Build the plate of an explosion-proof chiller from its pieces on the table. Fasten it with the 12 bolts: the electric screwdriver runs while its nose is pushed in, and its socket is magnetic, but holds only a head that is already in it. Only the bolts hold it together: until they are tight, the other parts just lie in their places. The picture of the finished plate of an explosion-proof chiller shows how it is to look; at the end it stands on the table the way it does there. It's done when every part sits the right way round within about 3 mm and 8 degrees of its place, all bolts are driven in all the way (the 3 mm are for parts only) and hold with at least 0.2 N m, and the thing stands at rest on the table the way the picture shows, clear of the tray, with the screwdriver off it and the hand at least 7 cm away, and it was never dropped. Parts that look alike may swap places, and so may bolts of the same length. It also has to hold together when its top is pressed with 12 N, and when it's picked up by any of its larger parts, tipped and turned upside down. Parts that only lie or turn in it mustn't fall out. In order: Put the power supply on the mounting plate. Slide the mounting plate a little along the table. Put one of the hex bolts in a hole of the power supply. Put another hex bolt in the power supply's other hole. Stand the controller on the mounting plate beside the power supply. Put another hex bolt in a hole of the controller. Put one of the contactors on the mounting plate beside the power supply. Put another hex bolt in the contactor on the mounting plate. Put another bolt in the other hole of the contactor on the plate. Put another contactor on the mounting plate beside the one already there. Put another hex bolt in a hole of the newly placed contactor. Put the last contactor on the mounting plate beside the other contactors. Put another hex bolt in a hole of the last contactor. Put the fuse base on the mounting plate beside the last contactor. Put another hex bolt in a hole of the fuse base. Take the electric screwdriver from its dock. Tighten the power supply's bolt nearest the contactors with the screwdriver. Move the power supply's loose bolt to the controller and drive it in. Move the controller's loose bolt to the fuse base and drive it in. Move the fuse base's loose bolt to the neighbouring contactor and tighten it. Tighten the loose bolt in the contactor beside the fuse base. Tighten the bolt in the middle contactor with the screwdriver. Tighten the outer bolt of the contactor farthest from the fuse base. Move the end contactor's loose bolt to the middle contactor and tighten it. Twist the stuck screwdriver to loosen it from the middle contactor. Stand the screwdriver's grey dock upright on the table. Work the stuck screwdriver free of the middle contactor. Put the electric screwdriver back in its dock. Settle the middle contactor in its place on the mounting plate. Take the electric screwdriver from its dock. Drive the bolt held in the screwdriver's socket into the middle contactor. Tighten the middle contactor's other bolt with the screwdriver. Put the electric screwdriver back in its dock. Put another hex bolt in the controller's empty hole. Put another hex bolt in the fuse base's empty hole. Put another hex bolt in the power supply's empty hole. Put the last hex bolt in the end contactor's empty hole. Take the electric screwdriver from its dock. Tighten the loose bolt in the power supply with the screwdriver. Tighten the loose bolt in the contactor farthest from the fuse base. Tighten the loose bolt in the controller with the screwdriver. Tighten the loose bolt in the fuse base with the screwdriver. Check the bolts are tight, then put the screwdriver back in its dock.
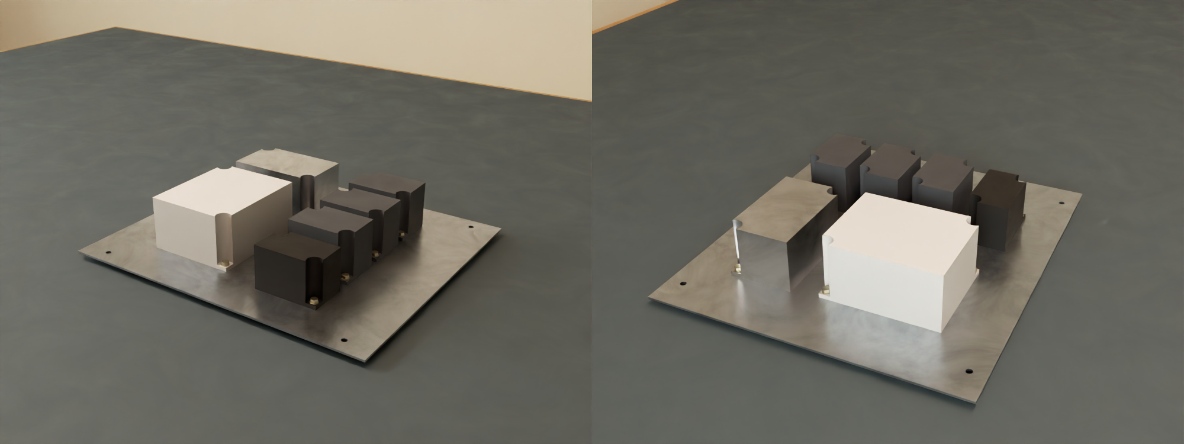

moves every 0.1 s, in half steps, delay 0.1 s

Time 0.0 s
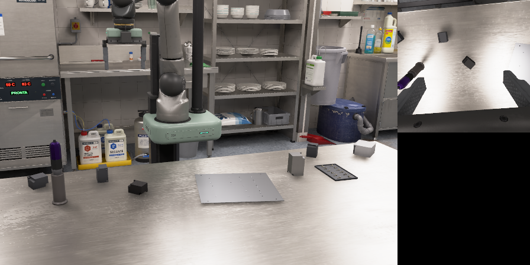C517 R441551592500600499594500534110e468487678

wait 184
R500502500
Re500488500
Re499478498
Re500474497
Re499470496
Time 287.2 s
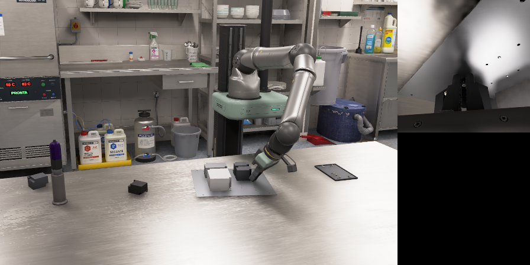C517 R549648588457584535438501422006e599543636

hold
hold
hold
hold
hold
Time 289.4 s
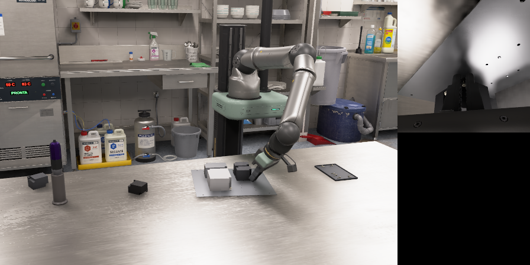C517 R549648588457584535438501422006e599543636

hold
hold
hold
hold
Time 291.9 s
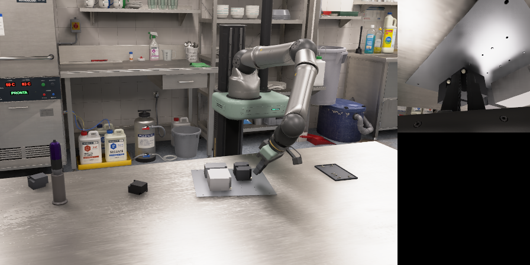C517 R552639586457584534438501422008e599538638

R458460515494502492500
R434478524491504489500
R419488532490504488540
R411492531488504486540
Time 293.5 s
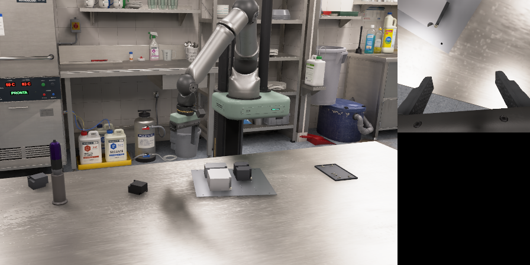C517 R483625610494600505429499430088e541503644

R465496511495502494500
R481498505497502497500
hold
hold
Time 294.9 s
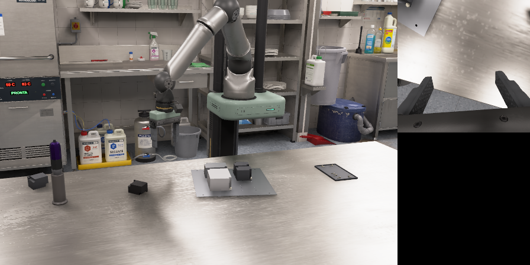C517 R467623610498600501428499431088e524502644

B500450500
B500444500
B500439500
B500436500
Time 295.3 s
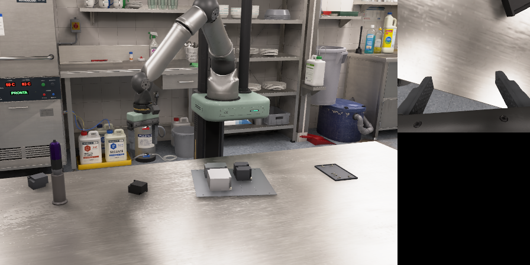C517 R442623602498600501428499431088e496502635

B500434500
B500433500
B500432500
B500433500
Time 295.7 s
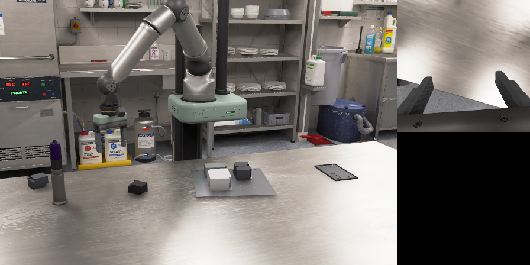C517 R417624594499600501428499431088e475502628

B500436500
B500440500
B500443500
B500448500
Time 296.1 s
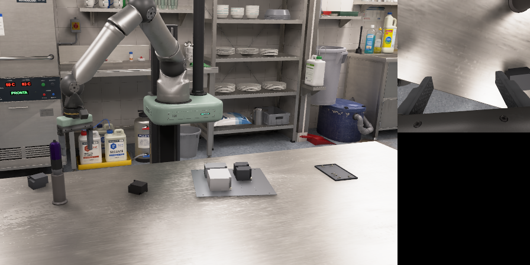C517 R390624585499600501428500431088e447502619

B500454500
B500461500
B500469500
B500477500
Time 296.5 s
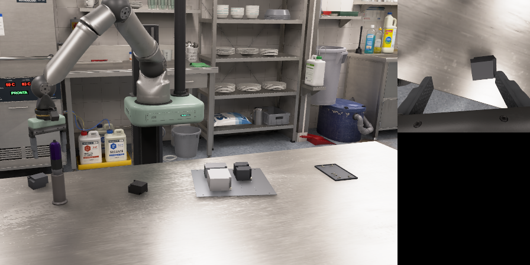C517 R370624578499600501428500431088e427502613

B500486500
B500494500
hold
hold
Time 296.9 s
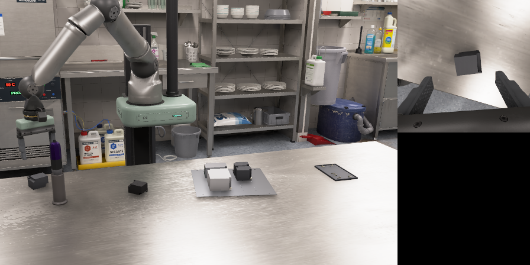C517 R363624576499600501428500431088e421502611

hold
hold
hold
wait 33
R500506500500500500481
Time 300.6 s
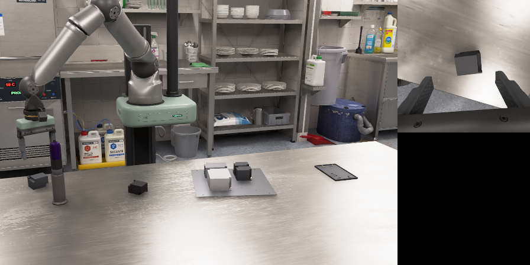C517 R363624576499600501428499431088e421502611

R497516500
R494532500500498500500
R493550498500496500500
R489562496500496500500
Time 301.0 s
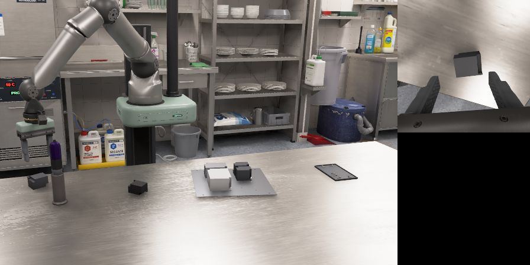C517 R363629576499600501428500430069e418507608

R486566496500496500500
R489562496
R494552500
R497540500
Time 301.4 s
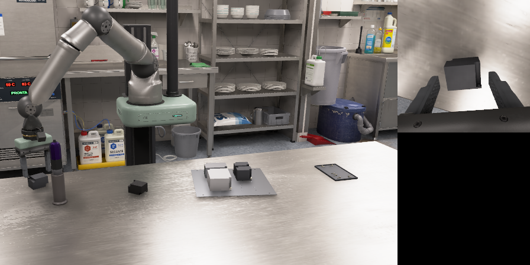C517 R360642575499600501430500429069e413515605

R498534501
R500528503
R501516502
R501508502
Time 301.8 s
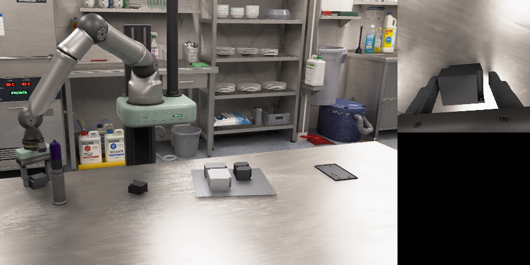C517 R360649575499600501430500429069e410520603

hold
hold
R500500500500500500460
R500500500500500500460
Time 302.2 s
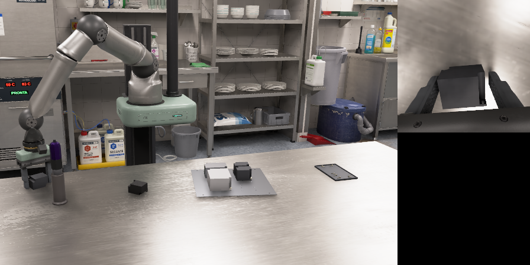C517 R360651576499600501430500429069e410521603

R499500498500500500460
R499500498500500500490
R500500500500498500490
R500500500500498500490
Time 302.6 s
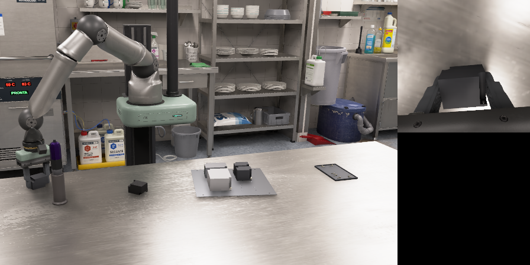C517 R360651575499600501430500428054e410521603

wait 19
R500498500
R500490500
R500482500498498501500
R502474499500490500500
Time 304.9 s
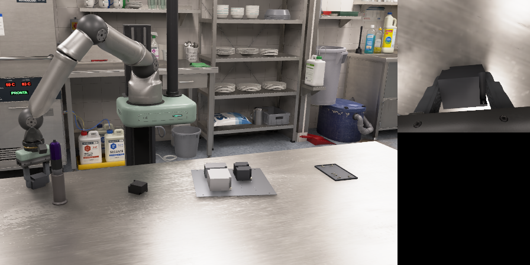C517 R360649575499600501431500428054e411519604

R502472499500478500500
R501478502500464500500
R500486503500452500500
R498490501500442500500
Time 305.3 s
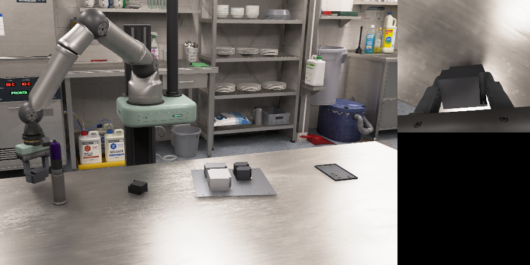C517 R361644575498600500444499417054e411515606

R498494501500438500500
R500496500500438500500
R500498500500438500500
R498504501500444500500
